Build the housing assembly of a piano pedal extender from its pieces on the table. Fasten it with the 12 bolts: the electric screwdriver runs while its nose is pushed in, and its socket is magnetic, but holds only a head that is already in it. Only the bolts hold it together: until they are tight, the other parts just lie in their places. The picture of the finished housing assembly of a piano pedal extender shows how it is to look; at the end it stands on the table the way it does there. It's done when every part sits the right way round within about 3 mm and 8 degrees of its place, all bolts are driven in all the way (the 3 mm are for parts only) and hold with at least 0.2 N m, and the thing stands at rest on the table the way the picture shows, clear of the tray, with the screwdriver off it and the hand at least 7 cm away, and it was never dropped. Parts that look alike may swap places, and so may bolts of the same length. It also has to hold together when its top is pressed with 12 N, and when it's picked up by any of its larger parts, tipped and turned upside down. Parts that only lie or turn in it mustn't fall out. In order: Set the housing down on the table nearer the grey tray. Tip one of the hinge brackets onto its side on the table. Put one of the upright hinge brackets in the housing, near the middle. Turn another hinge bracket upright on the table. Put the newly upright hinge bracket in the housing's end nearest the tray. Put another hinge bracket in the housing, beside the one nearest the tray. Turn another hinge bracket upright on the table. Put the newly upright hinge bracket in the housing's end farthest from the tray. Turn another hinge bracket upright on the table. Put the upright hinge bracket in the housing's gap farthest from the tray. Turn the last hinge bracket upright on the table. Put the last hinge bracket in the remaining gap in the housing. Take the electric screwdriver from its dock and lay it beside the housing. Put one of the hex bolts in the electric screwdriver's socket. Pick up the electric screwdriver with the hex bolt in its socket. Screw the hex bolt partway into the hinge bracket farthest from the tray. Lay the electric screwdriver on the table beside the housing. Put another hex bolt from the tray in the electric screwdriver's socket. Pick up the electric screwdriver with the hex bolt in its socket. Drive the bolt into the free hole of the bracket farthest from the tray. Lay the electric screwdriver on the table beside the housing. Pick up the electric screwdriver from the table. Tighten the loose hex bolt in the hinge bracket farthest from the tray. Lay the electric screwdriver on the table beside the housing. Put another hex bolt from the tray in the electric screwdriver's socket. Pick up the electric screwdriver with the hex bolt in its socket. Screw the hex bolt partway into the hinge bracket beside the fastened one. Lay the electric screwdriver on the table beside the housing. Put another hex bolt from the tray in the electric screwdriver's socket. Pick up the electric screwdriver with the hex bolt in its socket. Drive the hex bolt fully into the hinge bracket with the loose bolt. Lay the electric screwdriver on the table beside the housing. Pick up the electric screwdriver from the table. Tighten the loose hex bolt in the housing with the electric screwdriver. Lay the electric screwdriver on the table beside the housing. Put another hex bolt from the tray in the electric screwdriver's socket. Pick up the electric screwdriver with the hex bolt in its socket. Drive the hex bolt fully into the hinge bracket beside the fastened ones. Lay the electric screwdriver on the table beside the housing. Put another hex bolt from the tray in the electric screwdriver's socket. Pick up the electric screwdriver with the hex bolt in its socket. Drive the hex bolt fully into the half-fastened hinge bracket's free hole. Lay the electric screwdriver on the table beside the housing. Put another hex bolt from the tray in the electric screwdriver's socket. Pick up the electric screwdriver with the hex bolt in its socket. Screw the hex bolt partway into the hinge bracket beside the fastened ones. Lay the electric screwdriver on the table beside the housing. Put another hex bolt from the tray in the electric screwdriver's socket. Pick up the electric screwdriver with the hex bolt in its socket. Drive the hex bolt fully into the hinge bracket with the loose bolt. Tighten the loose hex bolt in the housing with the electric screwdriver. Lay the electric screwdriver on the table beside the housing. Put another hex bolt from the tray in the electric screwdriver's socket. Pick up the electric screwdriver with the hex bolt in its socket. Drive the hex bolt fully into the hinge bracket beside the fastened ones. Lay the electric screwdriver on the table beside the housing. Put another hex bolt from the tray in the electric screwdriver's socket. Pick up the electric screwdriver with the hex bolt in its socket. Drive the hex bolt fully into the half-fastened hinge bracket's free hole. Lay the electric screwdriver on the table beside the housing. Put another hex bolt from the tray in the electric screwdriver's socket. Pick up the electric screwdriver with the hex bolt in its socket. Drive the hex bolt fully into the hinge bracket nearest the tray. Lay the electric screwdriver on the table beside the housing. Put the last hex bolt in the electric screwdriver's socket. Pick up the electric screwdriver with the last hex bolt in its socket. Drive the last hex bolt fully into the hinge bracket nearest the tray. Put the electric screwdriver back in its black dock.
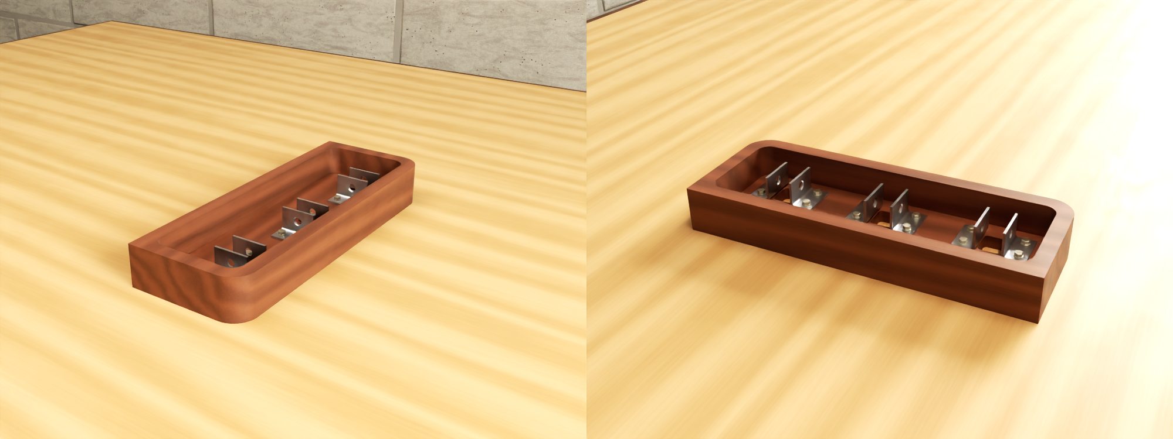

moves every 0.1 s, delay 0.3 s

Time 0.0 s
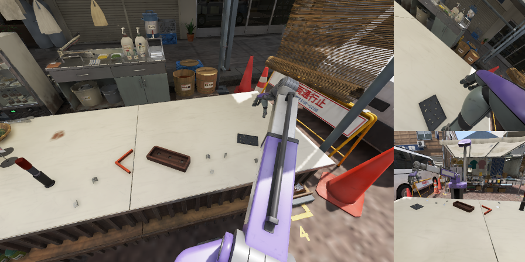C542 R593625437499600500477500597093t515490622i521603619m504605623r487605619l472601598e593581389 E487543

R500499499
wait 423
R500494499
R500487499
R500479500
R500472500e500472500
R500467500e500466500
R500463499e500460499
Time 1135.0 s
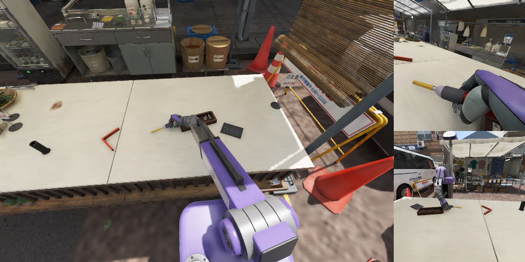C554 R451714417447585495454477586006t515537619i521559622m505556621r488555620l472557607e500670375 E495554

R501506499
R501504499
R501503499t501504499i500497499
Rt500499500i500501500
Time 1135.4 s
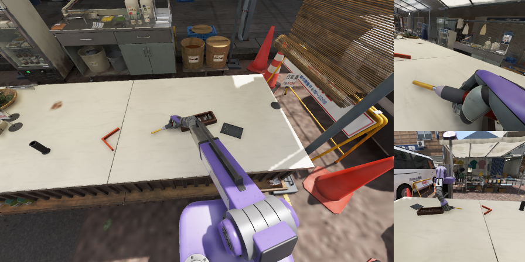C554 R451717417449586495456479587006t515537619i521559622m505556621r488555620l472557607e499671375 E495554

Rm500501500r500501500l500501500
Ri500501500
Rt500500499m500502500r500502500l500502500
Ri500501500m500503500r500503500l500503500
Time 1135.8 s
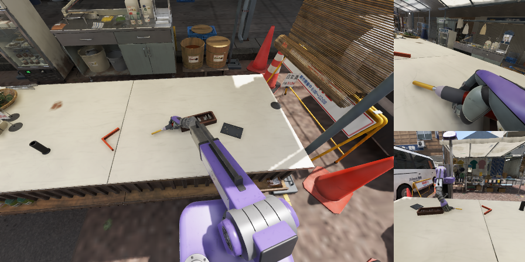C554 R451719417449586495456478587008t514535620i521560622m505556621r488555620l472557607e499673375 E495554

Rt501500499i500501500r500504500
Rm500501500l500501500
Rt501497500i500504500m500504500r500504500l500504500
Rt501491502i500507500m500509501r500508500l500508500
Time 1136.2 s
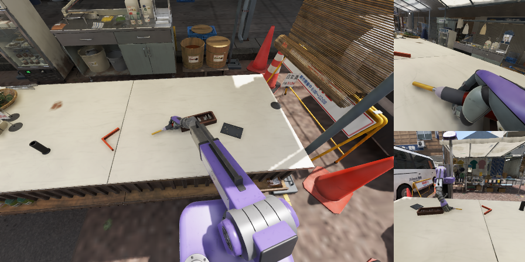C554 R451719417449586495456478587012t514534619i521562623m504558621r488557619l473559608e499673375 E495554

Rt501489502m500509501r500508500l500509500
Rt500493502m500507501r500509500l500509500
Rt500498501
Ri500501500m500502501r500504500l500504500
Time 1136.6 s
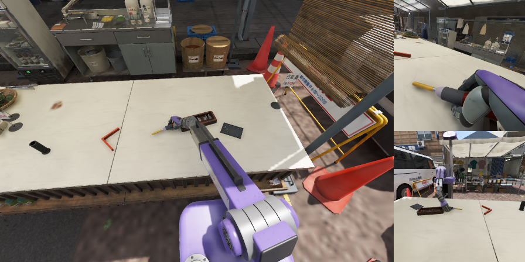C554 R451719417449586495456479587022t515529620i521567623m504565622r488563619l473565608e499673375 E495554

Rt500498500i500505500m500505500r500505500l500505500
Rt500496500i500506500m500506500r500505500l500505499
hold
Rt500499500i500501500m500501500r500501500l500501500
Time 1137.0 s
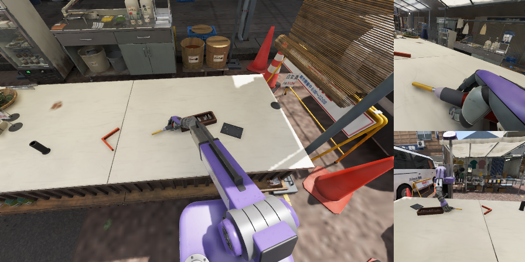C554 R451719417449586495456479587031t515524622i521570623m504570623r488571619l473573608e499673375 E495554

Rt500497500i500503500m500503500r500503500l500503500
R501498499t500493500i500506500m500506500r500506500l500506499
Rt500492500i500507500m500507500r500507500l500507499
hold
hold
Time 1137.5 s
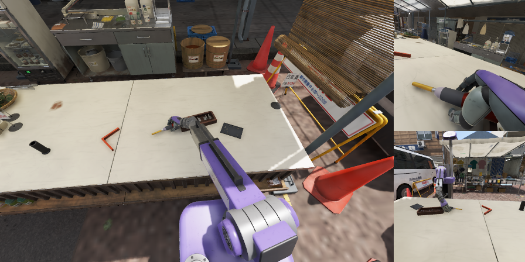C554 R451719417449586495456479587039t515521621i521575623m504575623r488575619l473577607e499673375 E495554

Rr500501500
hold
hold
hold
R501498500
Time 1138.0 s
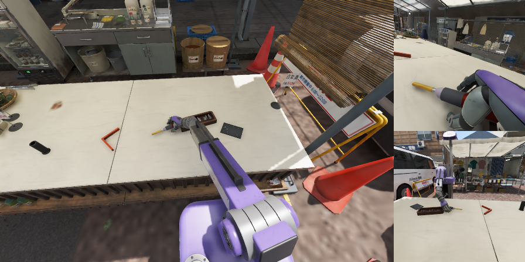C554 R451718417449586495456479587054t515513621i521582623m504582623r488582619l473584606e499673375 E495554

R501493498
R502488496
R503480494
R504474494
R503468496
R502467498
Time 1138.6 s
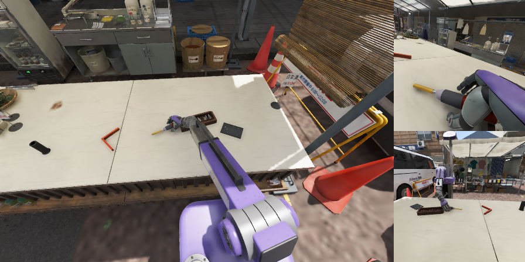C554 R451716416449586495456479587054t515513621i521582623m504582623r488582619l473584606e499671374 E495554

R501477499
R501488500
hold
hold
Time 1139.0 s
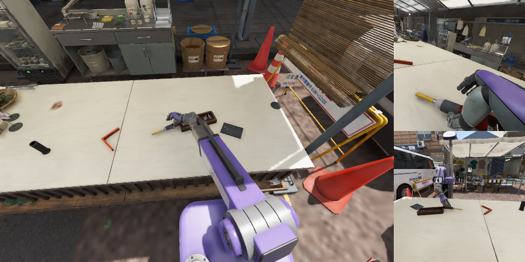C554 R452705415449586495456479587054t515513621i521582623m504582623r488582619l473584606e500662372 E495554

hold
hold
hold
R501499499
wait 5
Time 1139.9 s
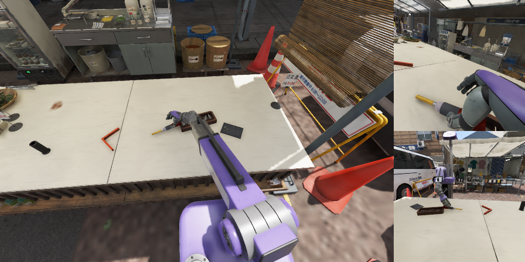C554 R452703415449586495456479587054t515513621i521582623m504582623r488582619l473584606e500660372 E495554

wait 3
Ri500501500
Rt500495501i499506500m500491498r500496499l500499500
Rt500487502i497514499m500479491r500482496l501488501
Rt500481501i496518497m501465478r501463482l504468495
Rt500482500i496516496m501467474r503458469l507455478
Rt500488499i497509497m502478479r505468464l507463469
Rr503486480l506480473
Rm501494492l502495485
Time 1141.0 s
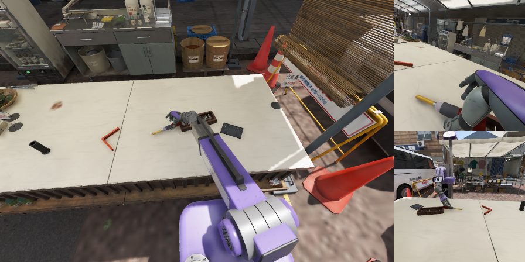C554 R452703415449586495456479587062t515498623i518597621m504554609r486555610l474563605e500660372 E495554

Rm500496493r500499497l502498495
Rr500498494l502499495
Rm500499497
Rr500499497l501499498
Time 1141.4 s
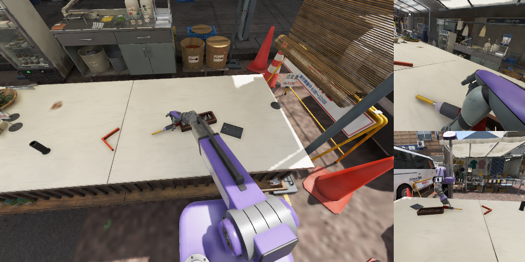C554 R452703415449586495456479587066t515490622i516603619m506538591r491533584l480534575e500660372 E495554

Rl501500499
Rr500500499
hold
R503499499t500502500i500499501
R511500494500498499500t500506500i500496502
R521500488500496498500t500509500i500493502
R533500481500492497500t500510500i500491503
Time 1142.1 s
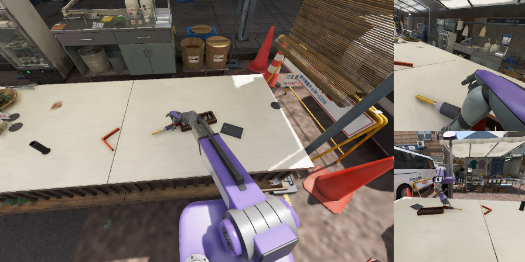C554 R452703415449586495456479587065t515490622i516603619m506536587r491532578l482532570e500660372 E495554

R541500478499489496500t500509499i499490501
R548500477499486494500t500510494i499491498
R551499478499483493500t500511488i500491492
R553499481500481492500t500510487i500491487
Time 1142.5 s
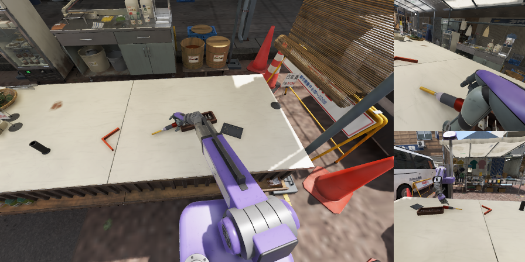C554 R460704410452587492450480584051t515500622i516595621m506536587r491532578l482532570e506659370 E495554

R553499484500480492500t501509489i502490486
R553500486500480492500t501509493i501490491
R551501488500480492500t502510495i502490496
R548503490501480491500t501510497i501491499
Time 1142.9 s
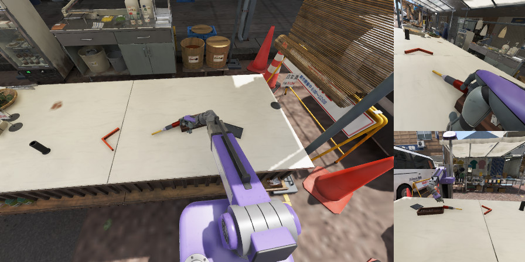C554 R479704402462591483431485571032t515513610i515583612m506536587r491532578l482532570e521656369 E495554

R546503491502480491500t501511498i501490499
R544503494502480492500t500511500i501490499
R544502496503480492500t500508500i501495499
R544503499503480492500t500505500i501495499
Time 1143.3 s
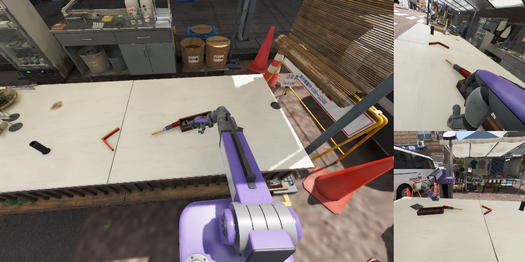C554 R498705397477594477415491551014t517524604i517571606m506536587r491532578l482532570e535654373 E495554

R544504500504480492500t500502500i500499500
R543504502504481493500t500497498i501494497m500500498r500499498l501500499
R544504503504481493500t501505495i502487493m500498496r500499496l501499496
R546504504505481493500t502513491i504481488m500498496
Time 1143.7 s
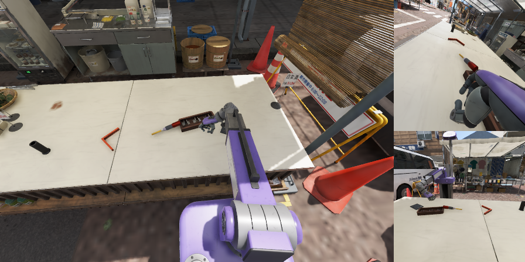C554 R515706396491597478404498528000t517534604i518563605m506536587r491532578l482532570e544652378 E495554

R549505506505480493500t502514493i503487492m500498496r500499496l502499496
R551507508506480494500t499497503i498509506m500501503r500500502l500501502
R550509512506480495500t499496503m500501503l500501502
R550510517507480495500r500501503
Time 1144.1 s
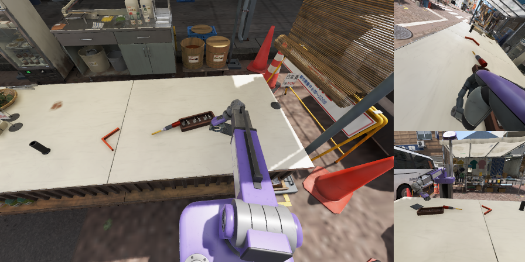C554 R532708397504599484400505504000t518539600i521550598m506534583r491531575l482531567e553652383 E495554

R549511523507481495500t500498502m500501502l500501502
R544512530507482495500i500501500m500501501l500500503
R538514536506483496500
R525514539505486497500
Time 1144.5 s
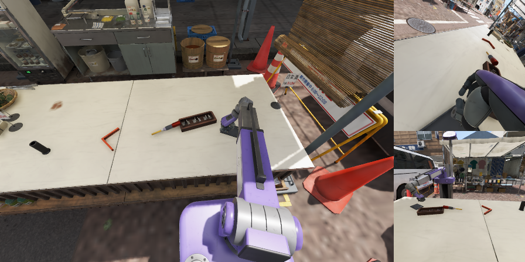C554 R551712403513599495403511479000t517536602i519559604m506535586r491531578l482532568e564653390 E495554

R514514537504489498500
R505512529503493498500
R501510520503495499500
R499506510
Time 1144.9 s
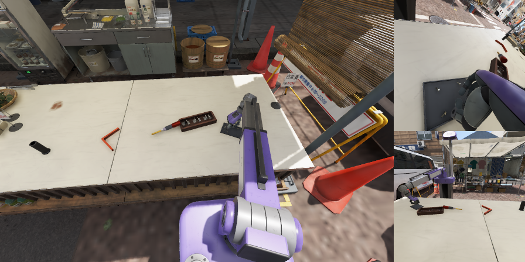C554 R564717417516599505409517461000t518536604i519560604m506536587r491532578l482532571e573656402 E495554

hold
hold
hold
hold
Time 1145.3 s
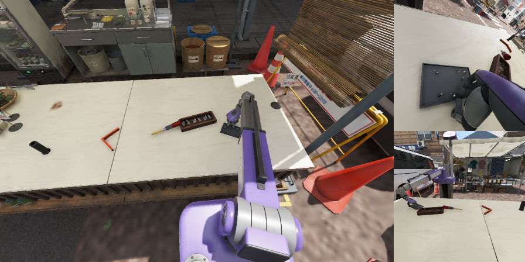C554 R564721424517598509412519456000t518536604i519560604m506536587r491532578l482532571e573660411 E495554

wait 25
R500499498
R501501494500501500500
R502502490
R503502488500501499500
R502503490
R501505494
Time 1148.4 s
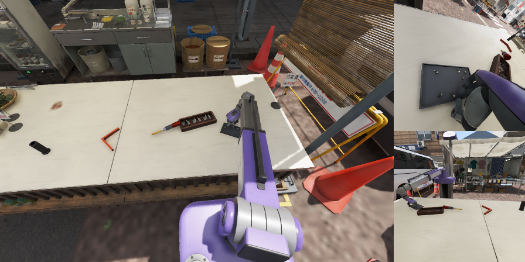C554 R564721423517598509412519457000t518536604i519560604m506536587r491532578l482532571e573660410 E495554

R500506498
R500505500
R500503500
hold
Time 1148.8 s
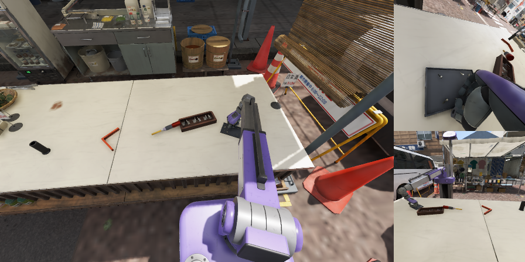C554 R565723420518598509412520458000t518536604i519560604m506536587r491532578l482532571e573661407 E495554

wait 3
Ri499501501
hold
Ri499501502
hold
Ri499502502
R501501499
Rt500501500i500500501
R501502499498500505500i500499500
